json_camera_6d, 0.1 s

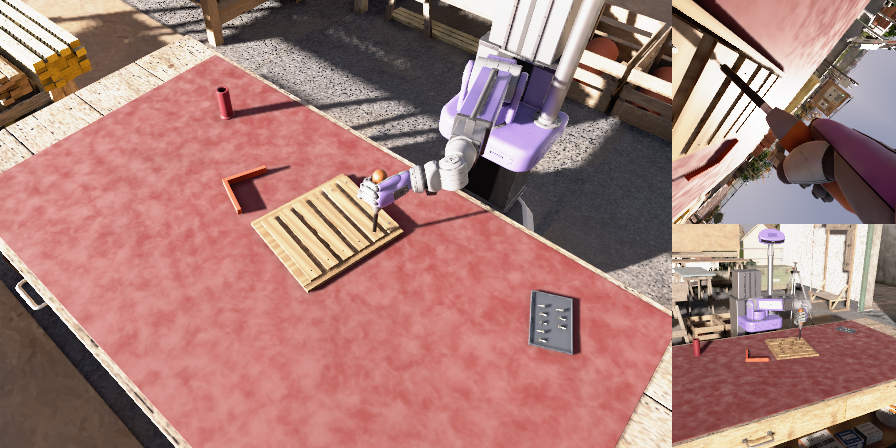R 53 -99 1277, -82 -37 44, -53 78 -34, 0, tips 36 65 102, 19 31 74, 6 29 74, -8 26 69, -21 27 69. Base. Camera 1092, 0 -63 -77
{"arm": {"position": [0.053, -0.099, 1.277], "rotation": [0.220, 0.510, 0.831, -0.532, 0.777, -0.336], "gripper": 0.000, "thumb": [0.036, 0.065, 0.102], "index": [0.019, 0.031, 0.074], "middle": [0.006, 0.029, 0.074], "ring": [-0.008, 0.026, 0.069], "little": [-0.021, 0.027, 0.069]}, "base": [0.000, 0.000, 0.000]}

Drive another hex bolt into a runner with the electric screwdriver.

{"arm": {"position": [0.052, -0.100, 1.279], "rotation": [0.227, 0.514, 0.827, -0.532, 0.777, -0.336], "gripper": 0.000, "thumb": [0.034, 0.071, 0.099], "index": [0.019, 0.030, 0.061], "middle": [0.006, 0.029, 0.072], "ring": [-0.007, 0.029, 0.052], "little": [-0.018, 0.027, 0.053]}, "base": [0.000, 0.000, 0.000]}
